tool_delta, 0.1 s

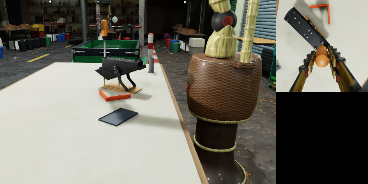R -183 48 1284, -1 100 0, -92 -1 -38, 36. Base. Camera 400, 0 31 95, 100 -1 0

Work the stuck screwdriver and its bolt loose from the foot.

R500500497502500500484 B500500500
